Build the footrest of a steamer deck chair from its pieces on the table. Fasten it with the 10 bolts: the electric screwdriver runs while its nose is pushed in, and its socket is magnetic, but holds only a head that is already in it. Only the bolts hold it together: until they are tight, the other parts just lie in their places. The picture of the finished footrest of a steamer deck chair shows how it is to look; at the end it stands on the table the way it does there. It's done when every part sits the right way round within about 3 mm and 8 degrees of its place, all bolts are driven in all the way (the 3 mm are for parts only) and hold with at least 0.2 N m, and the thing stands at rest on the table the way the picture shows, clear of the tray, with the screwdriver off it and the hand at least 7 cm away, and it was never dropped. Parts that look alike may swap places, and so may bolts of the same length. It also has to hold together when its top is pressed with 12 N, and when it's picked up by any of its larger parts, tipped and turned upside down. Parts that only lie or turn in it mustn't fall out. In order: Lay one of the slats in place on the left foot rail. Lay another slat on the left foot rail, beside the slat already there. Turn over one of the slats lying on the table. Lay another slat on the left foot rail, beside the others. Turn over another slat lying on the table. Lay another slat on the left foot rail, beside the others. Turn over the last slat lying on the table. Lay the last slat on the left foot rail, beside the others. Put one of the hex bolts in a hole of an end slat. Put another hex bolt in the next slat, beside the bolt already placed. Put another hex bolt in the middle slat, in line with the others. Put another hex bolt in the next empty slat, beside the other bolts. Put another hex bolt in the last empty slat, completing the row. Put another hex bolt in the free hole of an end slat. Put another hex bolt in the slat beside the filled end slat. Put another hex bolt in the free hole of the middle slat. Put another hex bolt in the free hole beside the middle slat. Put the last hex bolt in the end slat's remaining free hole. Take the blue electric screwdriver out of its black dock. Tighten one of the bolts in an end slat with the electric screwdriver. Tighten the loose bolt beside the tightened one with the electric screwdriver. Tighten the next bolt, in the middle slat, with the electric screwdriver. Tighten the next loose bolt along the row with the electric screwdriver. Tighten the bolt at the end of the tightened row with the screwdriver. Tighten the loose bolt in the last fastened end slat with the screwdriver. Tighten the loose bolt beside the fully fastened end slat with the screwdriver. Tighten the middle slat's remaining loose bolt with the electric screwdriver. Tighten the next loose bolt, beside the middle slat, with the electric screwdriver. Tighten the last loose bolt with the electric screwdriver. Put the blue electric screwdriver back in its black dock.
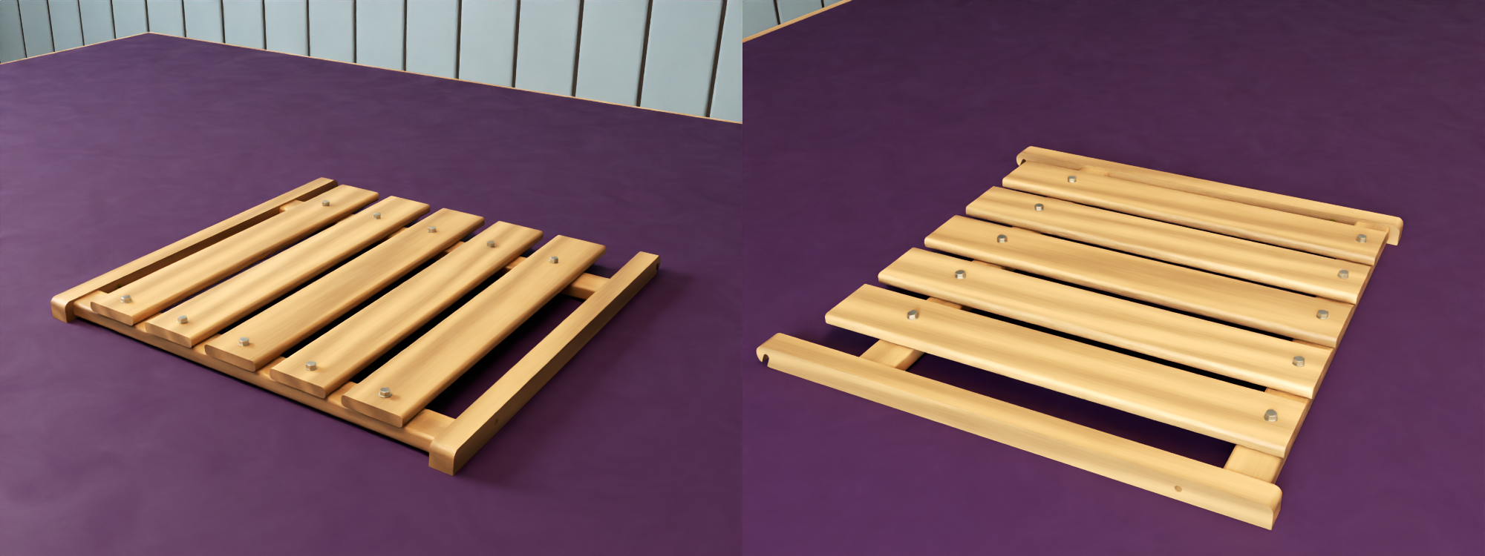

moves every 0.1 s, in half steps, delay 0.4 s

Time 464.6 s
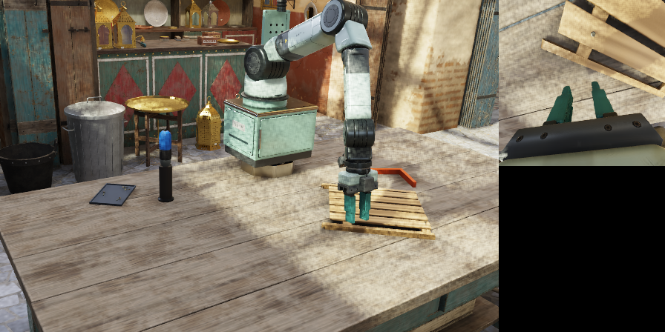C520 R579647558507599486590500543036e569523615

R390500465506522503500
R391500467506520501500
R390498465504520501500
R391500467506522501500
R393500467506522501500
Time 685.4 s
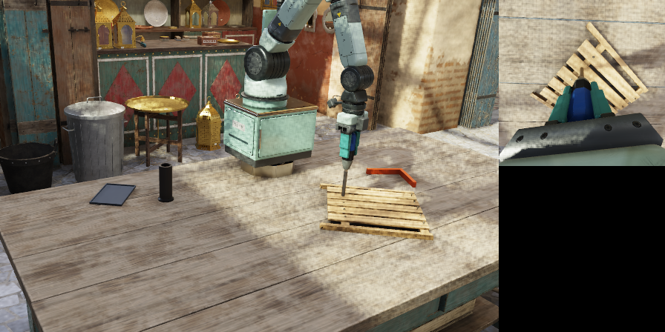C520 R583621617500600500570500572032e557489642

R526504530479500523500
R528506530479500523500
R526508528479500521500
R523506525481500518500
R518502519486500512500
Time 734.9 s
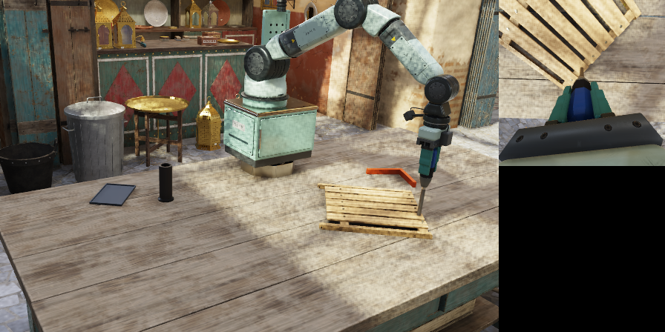C520 R632621586500600500569500572032e580517629

hold
hold
R500512500
hold
hold
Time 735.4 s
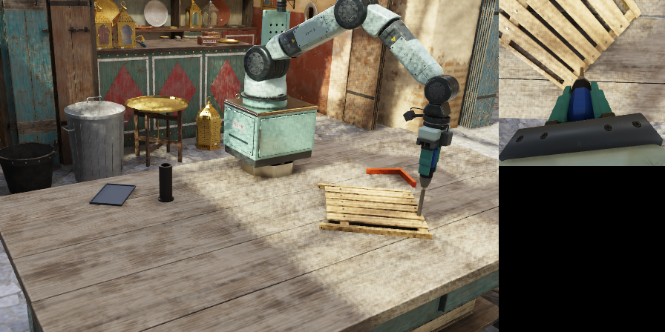C520 R632621586500600500569500572032e580517629

R500510502
hold
hold
hold
hold
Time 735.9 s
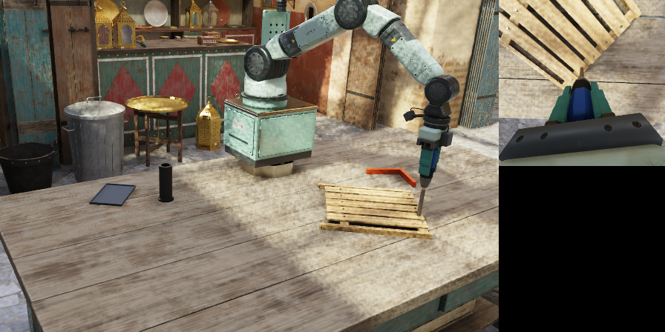C520 R632621586499600500569500573032e580517629

hold
hold
hold
R500512502
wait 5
R498508500502500498500
R492500497505500495500
R485496490510500489500
R478500483516500484500
R473504476523502481500
R471508474525502479500
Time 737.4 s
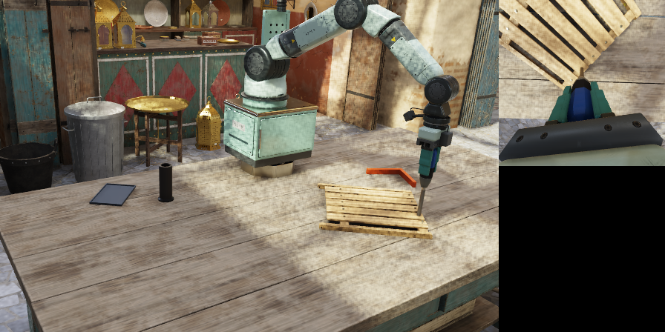C520 R632621586500600500569500572032e579517628

R471508476525500479500
R473510476523498481500
R478508481518498484500
R486502486513500492500
R495488493504500501500
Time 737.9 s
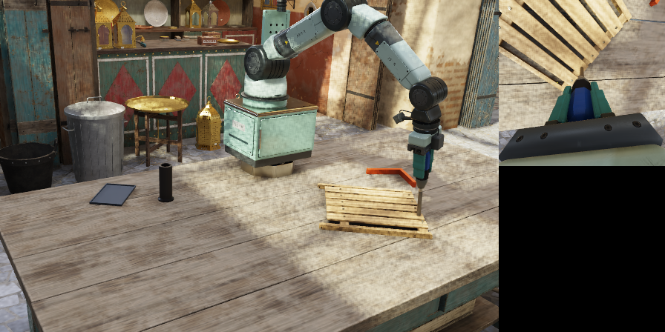C520 R627620581516598515568478570032e567518617

R506474497493500509500
R519468493484500514500
R525472481479500519500
R528480476477500523500
R527486481477500523500
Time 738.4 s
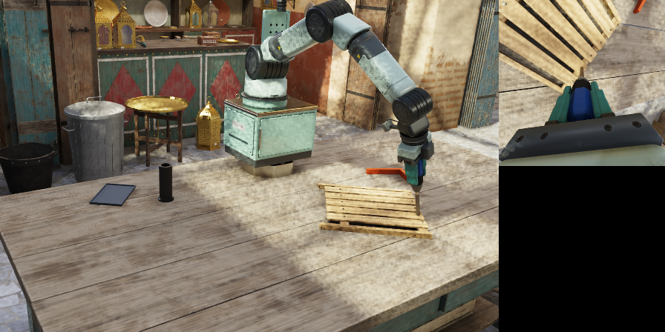C520 R622621576527592528564461566032e558523608

R526492489479500519500
R523494497481500518500
R516498500486500512500
R512498502491500509500
R504498499495500503500
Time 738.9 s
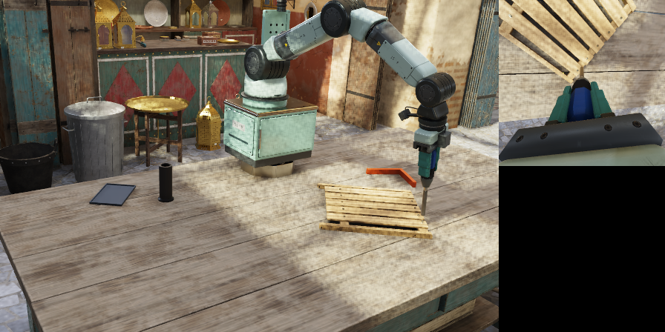C520 R628616572510599511569485571032e570521617

R502498500498500502500
hold
hold
hold
hold
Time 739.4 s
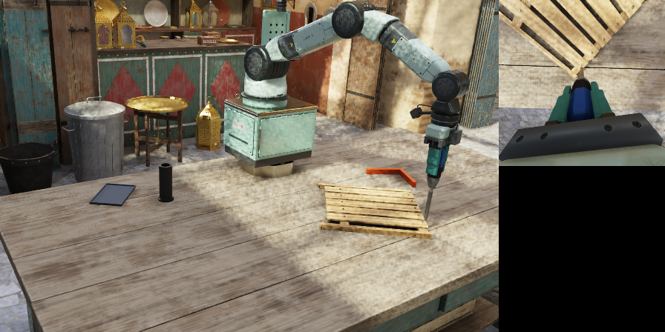C520 R632615572500600500570500572032e578523622

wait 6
R497502504
R493512509
R490518511
R495516507
R498512502
R500512500
R498514500
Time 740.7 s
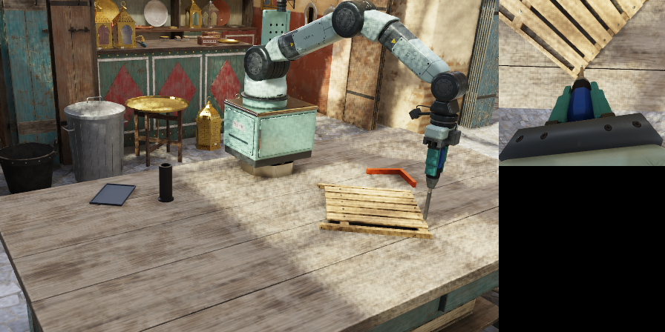C520 R631616573500600500570500572032e578522623

hold
hold
R500510502
hold
hold
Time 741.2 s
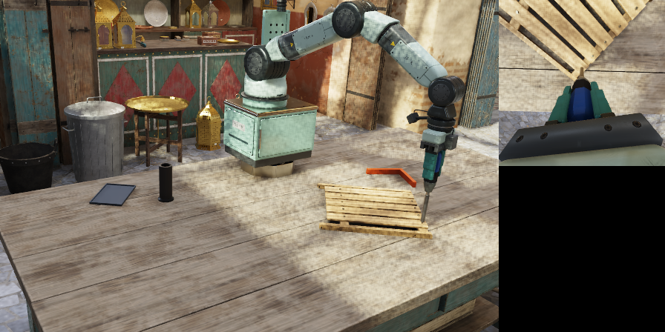C520 R631619574500600500570500572032e578522623

R498510500
R498512500
hold
hold
hold
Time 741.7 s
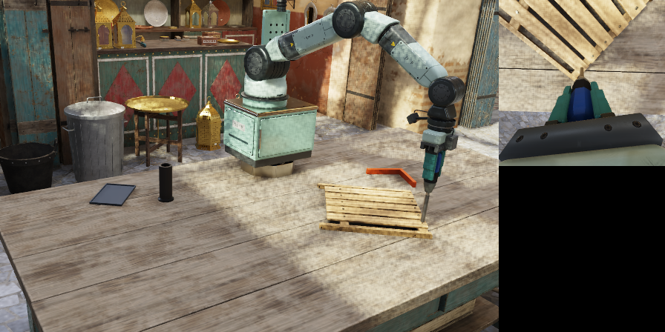C520 R631619574500600500570500572032e578523623

hold
hold
hold
R498512502
hold
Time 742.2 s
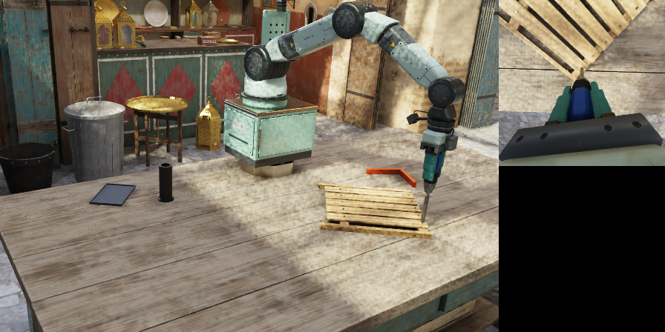C520 R631620574500600500570500572032e578523622

hold
hold
hold
hold
hold
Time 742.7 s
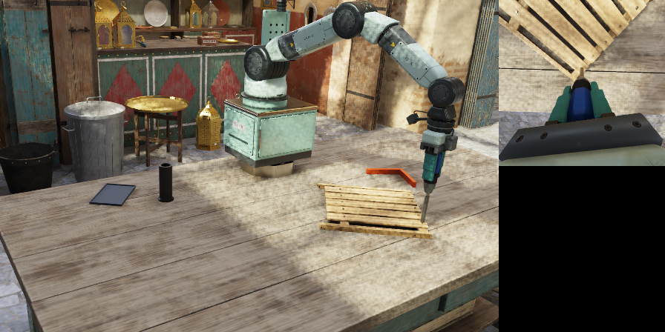C520 R631620574500600500570500572032e578523622

hold
hold
hold
R500512500
hold
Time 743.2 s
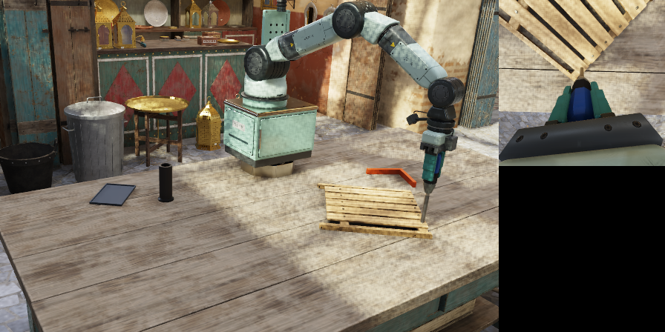C520 R631620574500600500570500572032e578523622

hold
R498510502
hold
hold
hold
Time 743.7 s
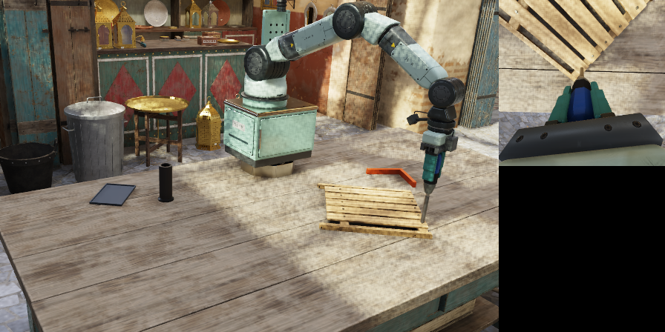C520 R631620574500600500570500572032e578523622

R498512500
hold
hold
R498510502
hold
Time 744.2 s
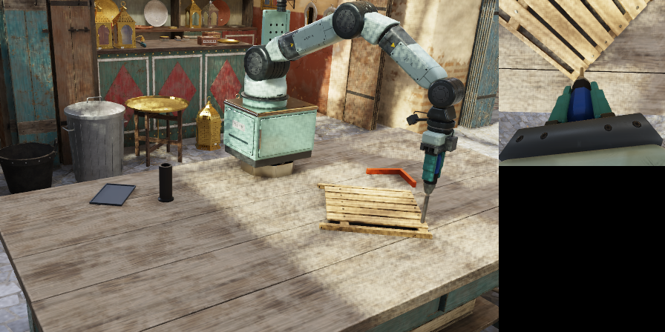C520 R631620574500600500570500572032e578523622

hold
R500510500
R500512500
hold
R498510502
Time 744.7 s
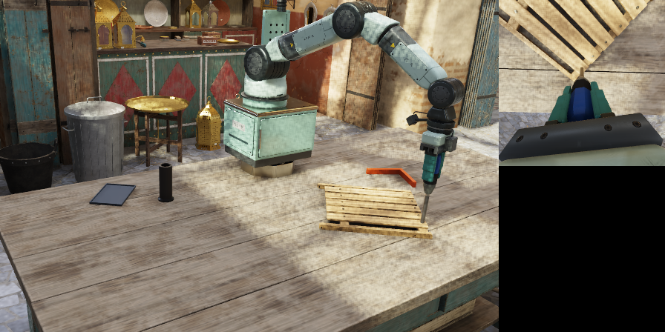C520 R631620574500600500570500572032e578523622

hold
hold
R498512500
hold
hold
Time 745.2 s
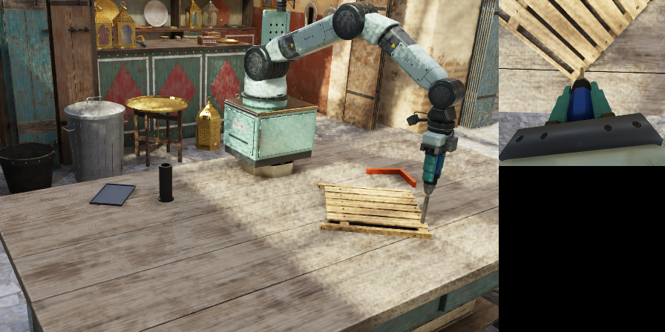C520 R631621574500600500570500572032e578523622

hold
hold
hold
hold
hold
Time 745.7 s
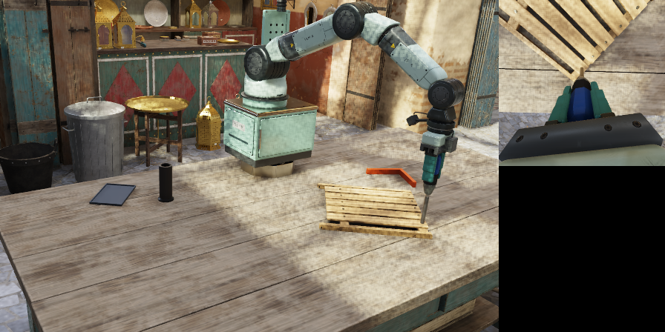C520 R631621574500600500570500572032e578523622

hold
hold
hold
hold
hold
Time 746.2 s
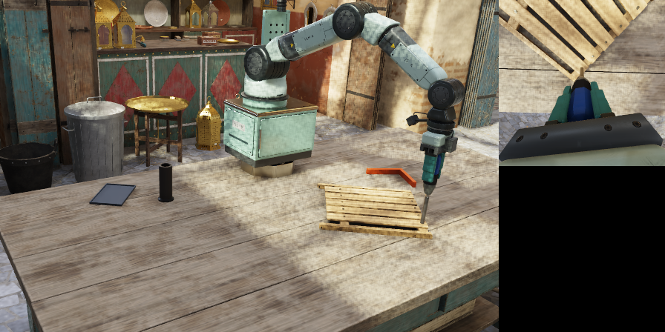C520 R631621574500600500570500572032e578523622

hold
hold
hold
hold
hold
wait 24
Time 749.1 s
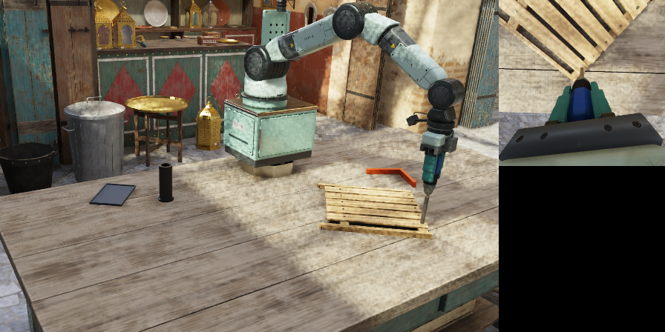C520 R631621574500600500570500572032e578523622

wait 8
R496508499500500498500
R492500497505500495500
R487496492509500491500
R480500483516500486500
R473506476523500481500
R470508472525500477500
R471510474523500479500
R473510476523500481500
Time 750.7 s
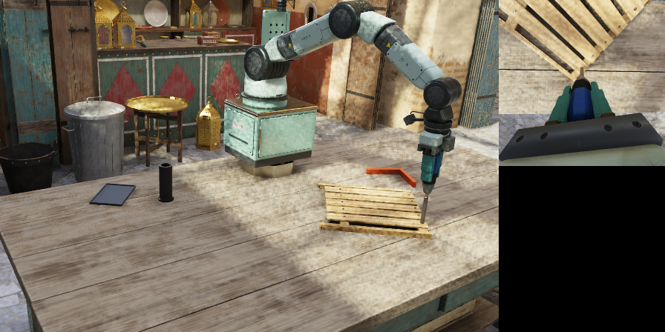C520 R629620572505600504569493572032e575522620

R479508479518500484500
R486500488511500491500
R494488497504500499500
R503468508493500509500
R501454520484502516500
